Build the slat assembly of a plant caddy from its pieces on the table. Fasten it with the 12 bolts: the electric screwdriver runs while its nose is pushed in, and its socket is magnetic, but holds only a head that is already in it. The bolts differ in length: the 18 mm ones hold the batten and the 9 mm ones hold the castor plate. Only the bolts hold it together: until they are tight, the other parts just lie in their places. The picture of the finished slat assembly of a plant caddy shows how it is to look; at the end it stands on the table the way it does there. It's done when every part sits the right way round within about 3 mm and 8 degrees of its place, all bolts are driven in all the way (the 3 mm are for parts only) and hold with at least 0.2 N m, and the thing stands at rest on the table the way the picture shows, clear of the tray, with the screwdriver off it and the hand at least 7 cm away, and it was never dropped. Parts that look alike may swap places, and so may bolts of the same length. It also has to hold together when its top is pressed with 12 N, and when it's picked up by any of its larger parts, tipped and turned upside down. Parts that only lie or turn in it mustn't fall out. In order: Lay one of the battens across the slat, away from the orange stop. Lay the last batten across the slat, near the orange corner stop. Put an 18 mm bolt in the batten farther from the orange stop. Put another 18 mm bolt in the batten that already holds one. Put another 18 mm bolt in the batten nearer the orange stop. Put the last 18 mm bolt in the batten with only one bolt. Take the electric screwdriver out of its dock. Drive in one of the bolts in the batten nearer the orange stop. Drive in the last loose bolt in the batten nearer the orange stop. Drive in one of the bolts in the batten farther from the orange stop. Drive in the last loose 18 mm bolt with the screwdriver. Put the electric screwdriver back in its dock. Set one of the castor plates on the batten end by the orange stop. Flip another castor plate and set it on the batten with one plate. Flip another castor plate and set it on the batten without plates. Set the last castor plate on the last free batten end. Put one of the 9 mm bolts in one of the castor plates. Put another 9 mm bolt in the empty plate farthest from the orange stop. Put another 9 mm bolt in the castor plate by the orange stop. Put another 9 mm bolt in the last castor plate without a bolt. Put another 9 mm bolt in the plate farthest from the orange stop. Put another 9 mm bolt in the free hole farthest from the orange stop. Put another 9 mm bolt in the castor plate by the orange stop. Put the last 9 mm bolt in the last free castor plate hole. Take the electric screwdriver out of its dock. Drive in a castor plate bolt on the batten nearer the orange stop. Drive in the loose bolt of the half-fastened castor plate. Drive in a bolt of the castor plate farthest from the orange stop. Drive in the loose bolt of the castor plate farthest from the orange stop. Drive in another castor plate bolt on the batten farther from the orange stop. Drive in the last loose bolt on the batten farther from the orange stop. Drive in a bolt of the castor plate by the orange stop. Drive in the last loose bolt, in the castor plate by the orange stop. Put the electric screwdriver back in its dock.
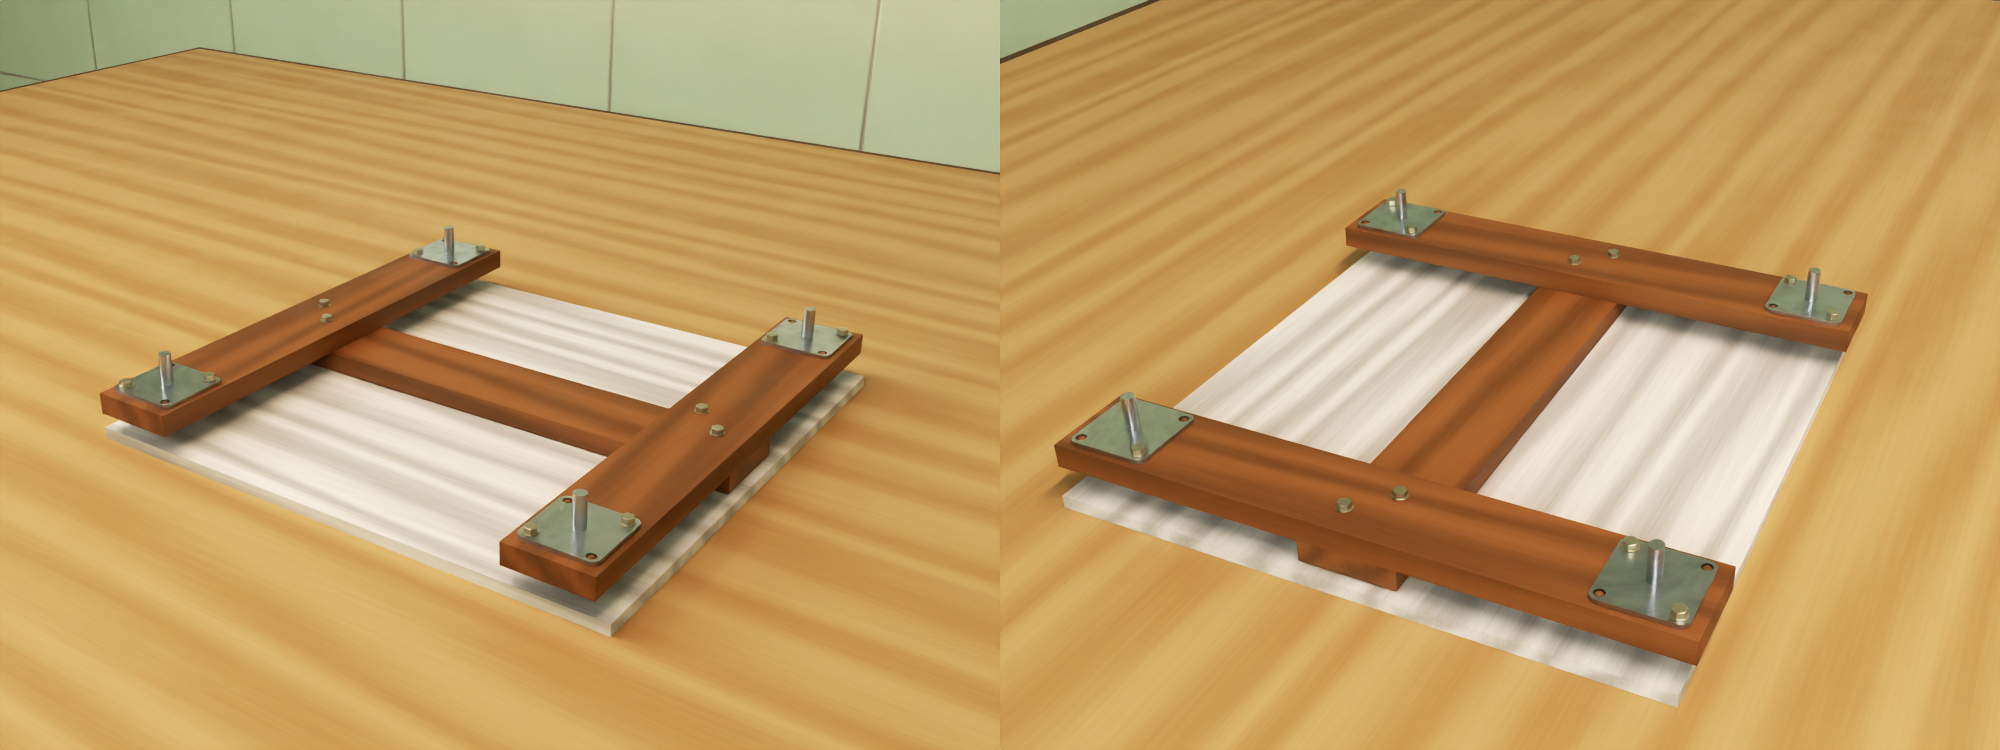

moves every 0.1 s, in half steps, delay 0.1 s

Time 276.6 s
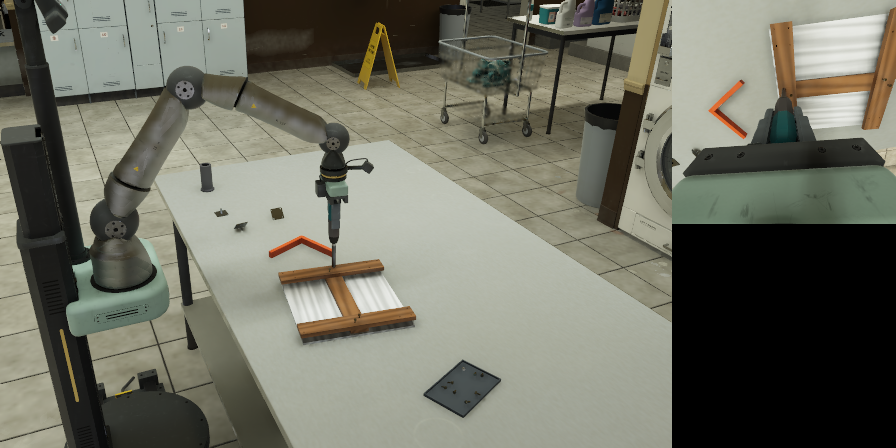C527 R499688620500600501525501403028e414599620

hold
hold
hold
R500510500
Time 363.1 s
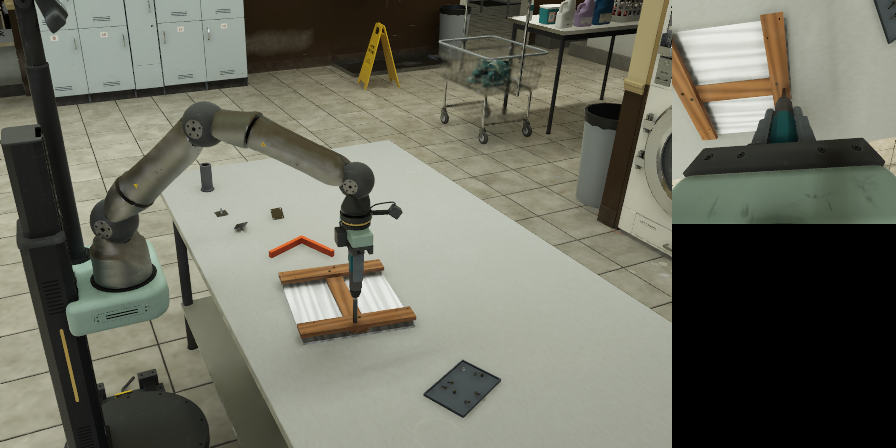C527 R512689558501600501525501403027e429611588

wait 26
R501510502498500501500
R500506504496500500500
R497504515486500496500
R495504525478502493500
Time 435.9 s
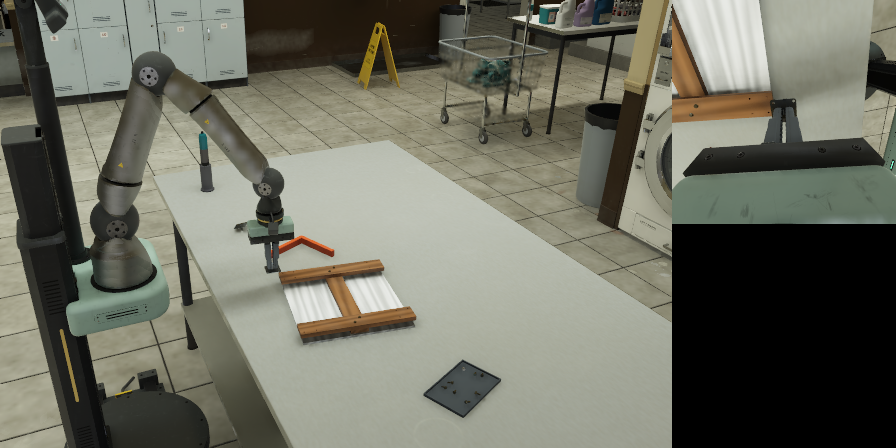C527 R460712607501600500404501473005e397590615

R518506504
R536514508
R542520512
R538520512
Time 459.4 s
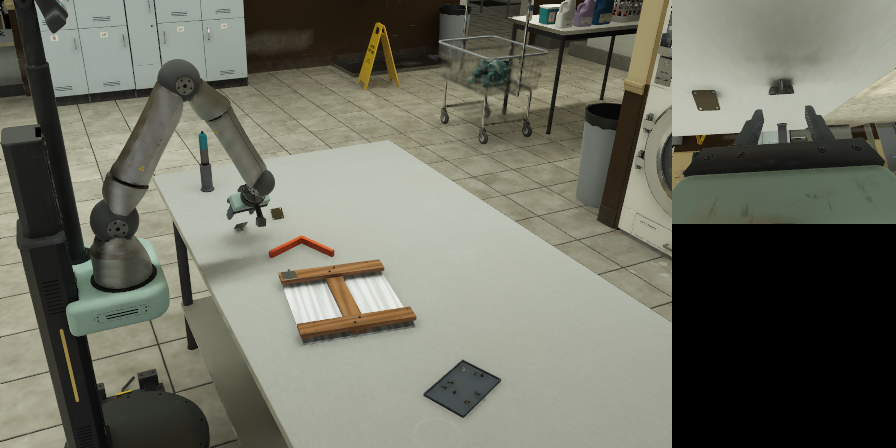C527 R427715687462568562415500448063e411598626

R503524501532504517500
R504526503529504516500
R503526501521502514500
R500524500514502509500
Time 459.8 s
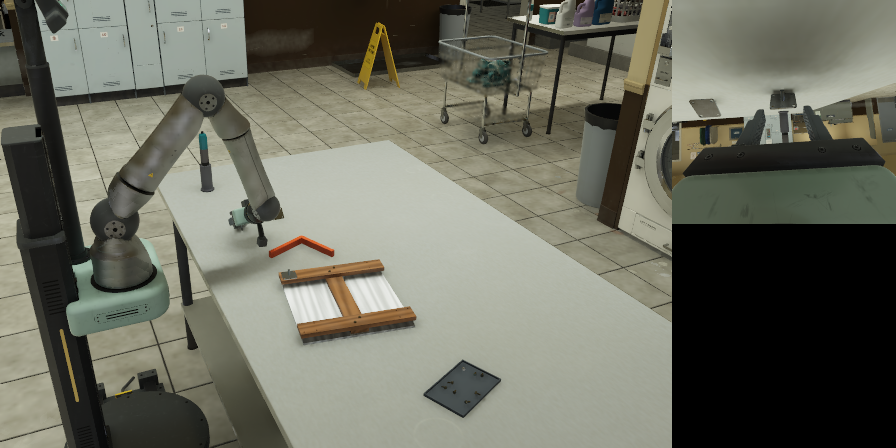C527 R428720688457549576413500450055e426609624

R501520502506502503500
R500514500503500501503
hold
R502502499500500500460
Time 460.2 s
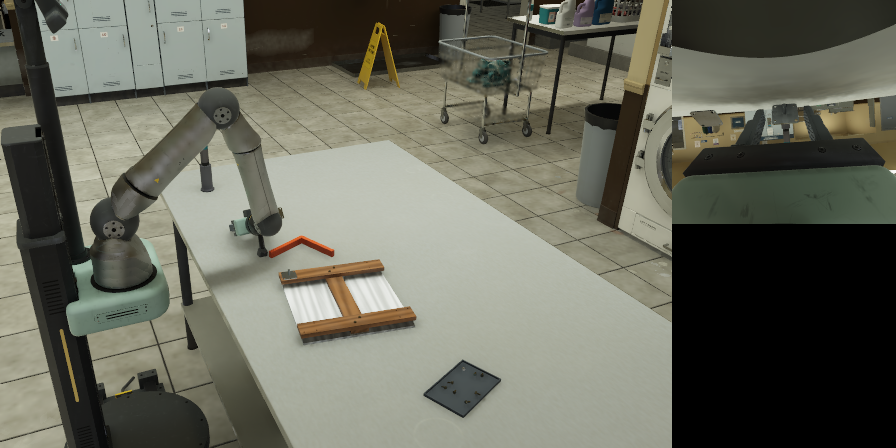C527 R428724688456543578413500451058e430613624

R500500500500500500460
R500500500500500500463
hold
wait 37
R500494500495500498500
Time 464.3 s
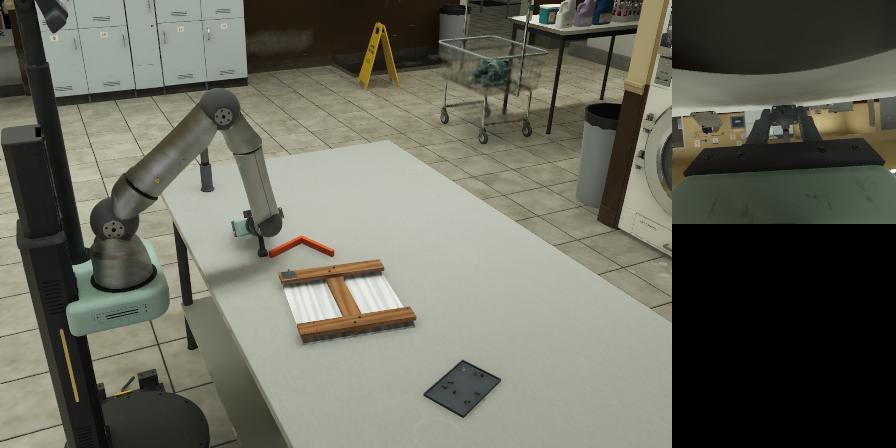C527 R428724688456543578413500451037e430613624

R501478497481500490500
R502464495467500481500
R504458491455500474500
R510458488448500471500
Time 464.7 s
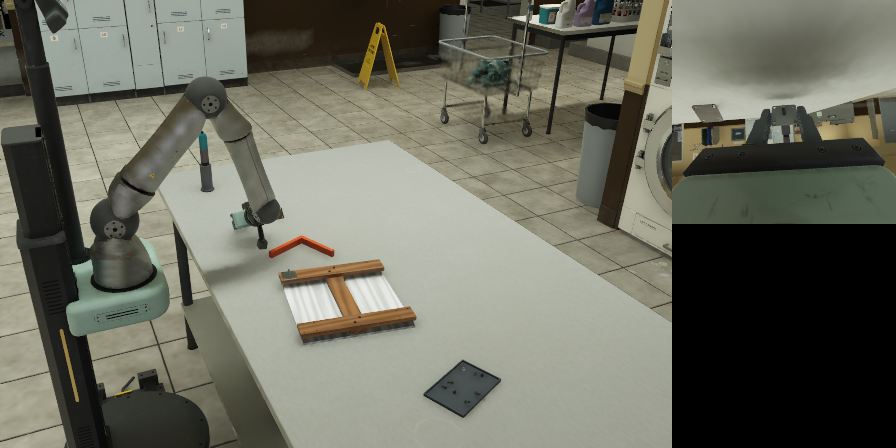C527 R428719687461561569413500451037e413600626

R512466485445500468500
R515478481445500468500
R516490483445500468500
R516498483445500468500
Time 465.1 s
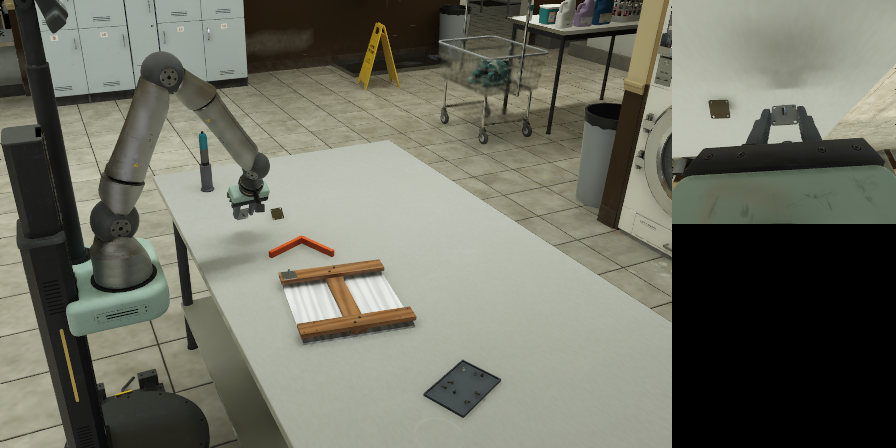C527 R431712683479591537413500451037e392591629

R514500484444498466500
R514500484444498466500
R514502484444500466500
R516502483442500467500
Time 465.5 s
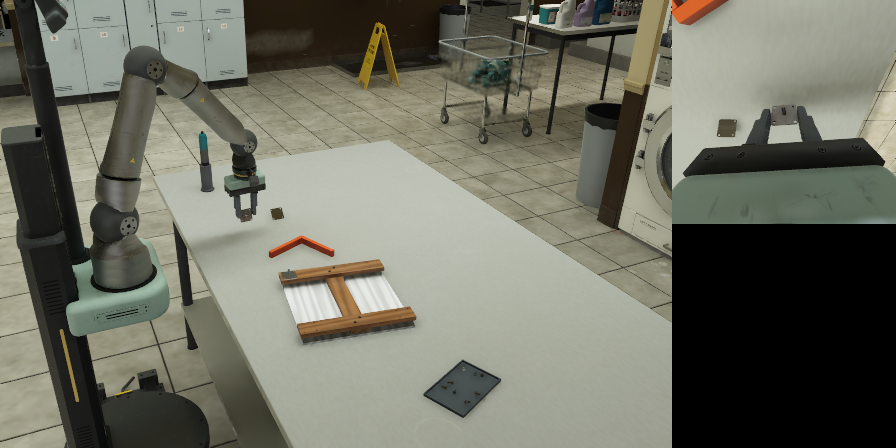C527 R434711680503600497413501450037e383591639

R515502481442500467500
R515508481444500466500
R514524484447500469500
R511540487452500473500
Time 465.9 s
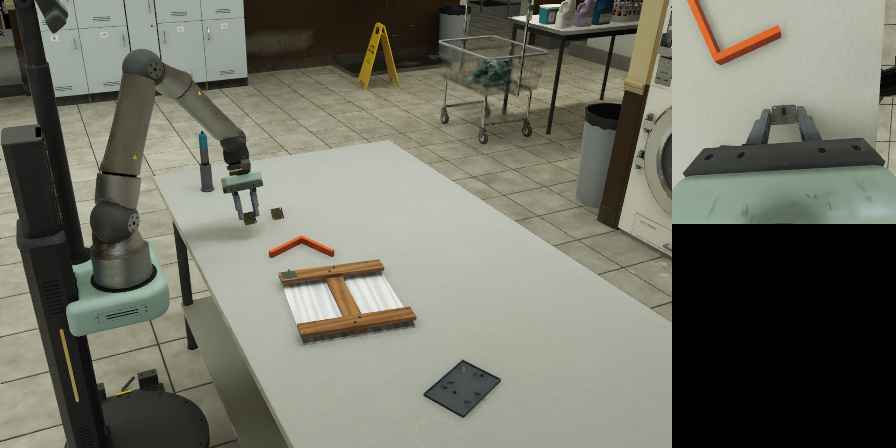C527 R437713676526586457413501450037e378600658

R507544492464500478500
R503540496475500484500
R501532497486500491500
R501522497494500497500
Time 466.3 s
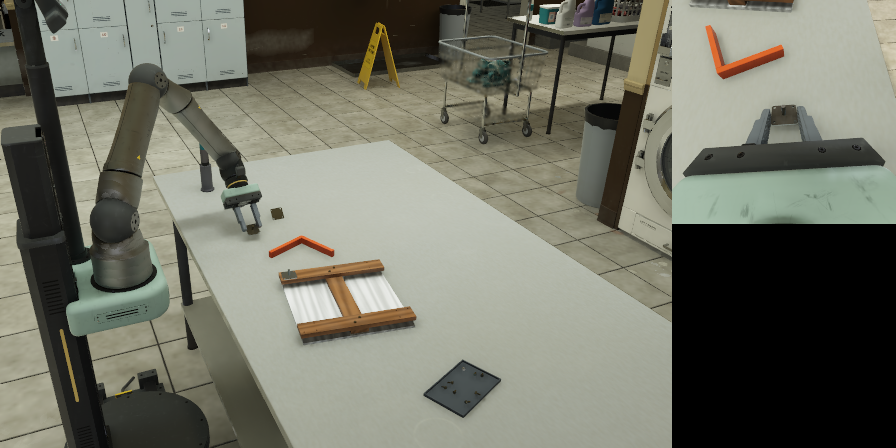C527 R438722675537569438413502450037e375612673

R501516497
R500514500
R500508500
hold
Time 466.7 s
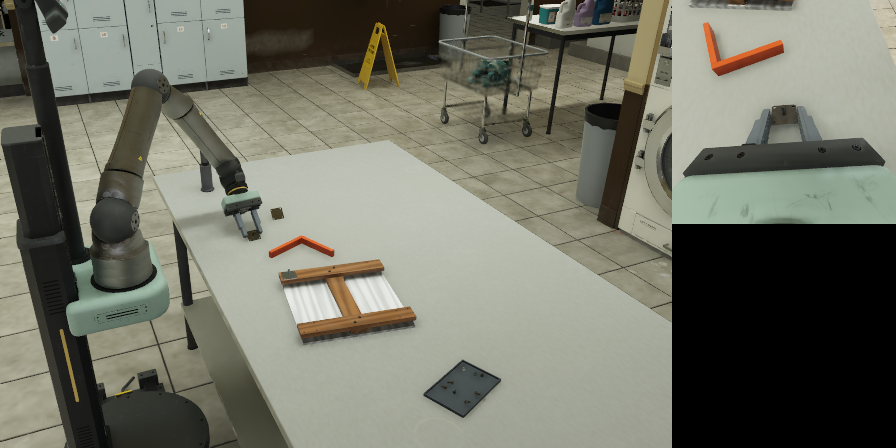C527 R438725674538567436413502450037e376614675

hold
hold
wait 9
R502504499501500502519
hold
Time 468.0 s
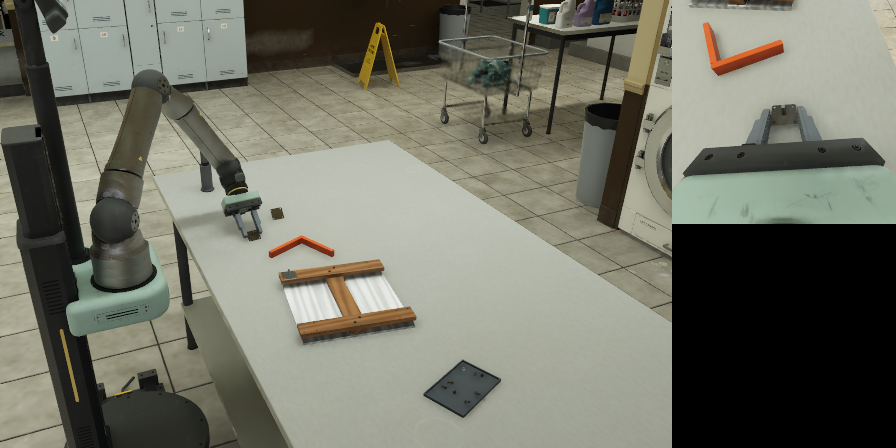C527 R438725674538567436413501450040e376614675

R499502498
hold
R500498500503500501500
R500482500513500507500
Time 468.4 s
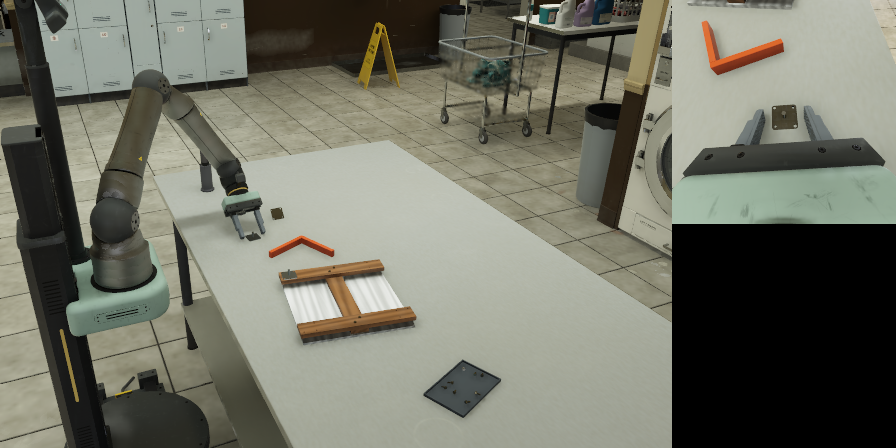C527 R438725674538567436413501450056e376614675

R499466498526500515500
R501466497543500525504
R502474499554500533500
R500476500556500534500
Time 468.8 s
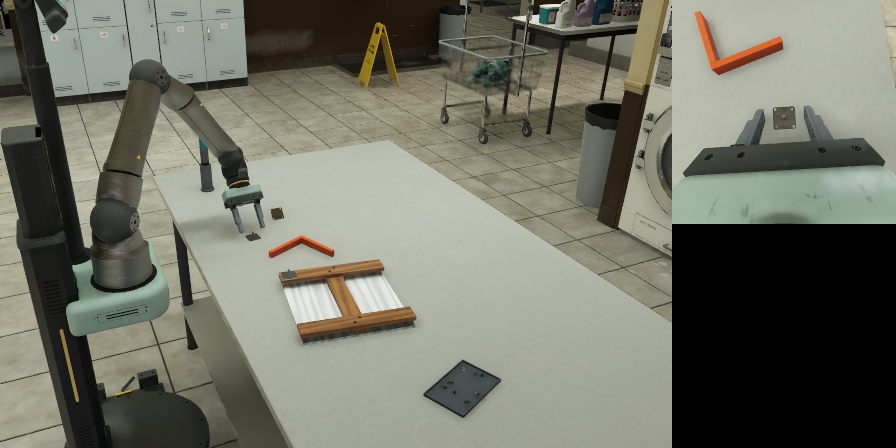C527 R438720674529582451413501450056e379603662

R500478500553500531500
R500482500544500524500
R500486500535500520500
R499492503524500515500
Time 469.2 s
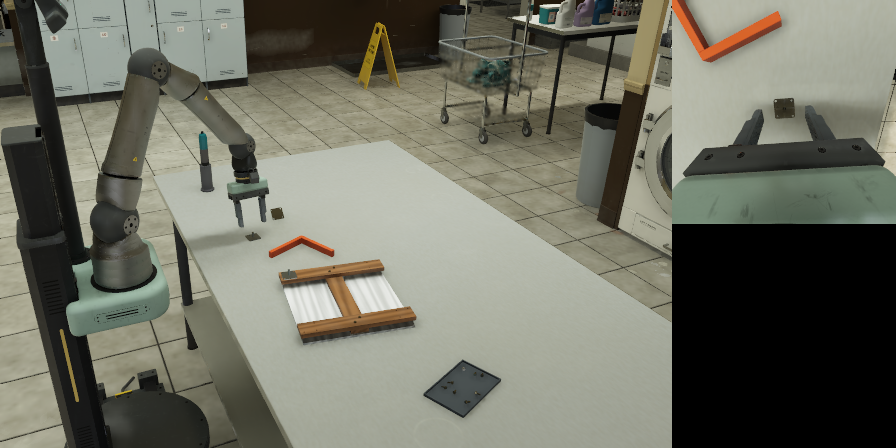C527 R438715674509599487413501450060e386593640

R501496502516500509500
hold
hold
hold
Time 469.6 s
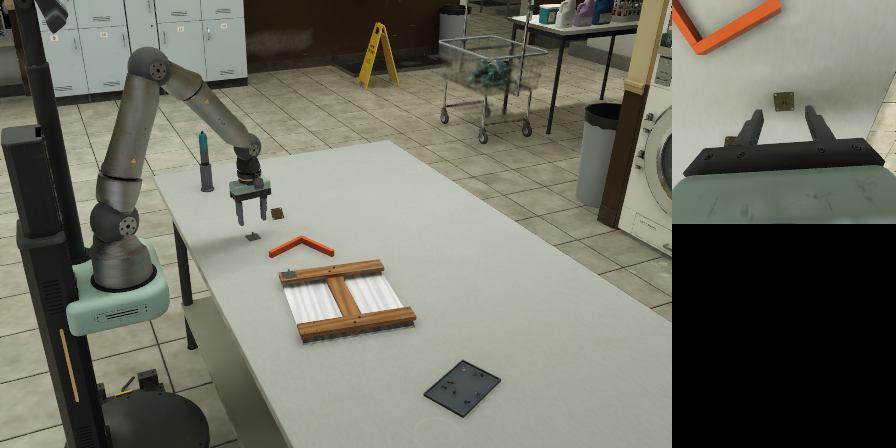C527 R438714674501600501413501450060e388591634

hold
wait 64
R500510500501500502469
R498528501
R497540504500502500474
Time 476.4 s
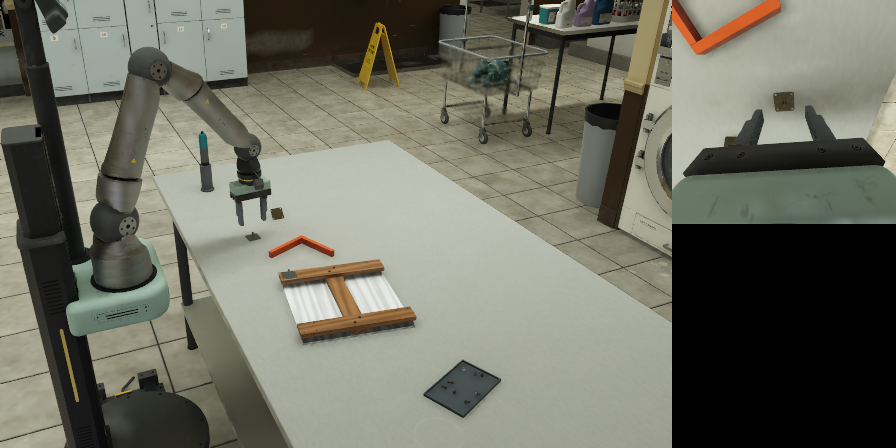C527 R438715674501600501413501450034e390592636

R497542504
R499536503
R499528503
R498520501
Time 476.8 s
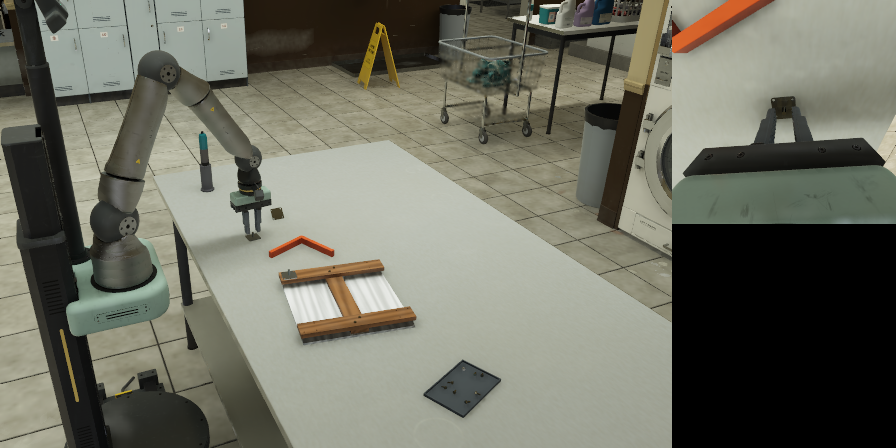C527 R438723675501600501413501451023e393594640

hold
hold
R500500500500500500478
hold
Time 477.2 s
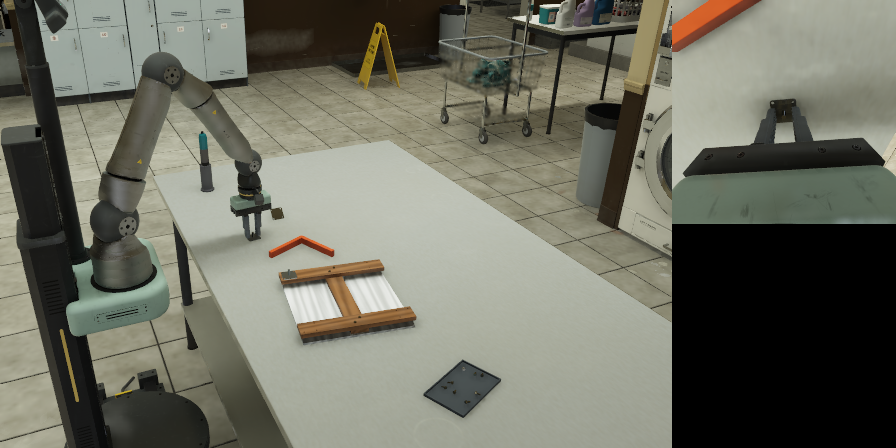C527 R438726675501600501413501451022e394596641

hold
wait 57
R500498500
R504480498500496500500
R508456498500490500500
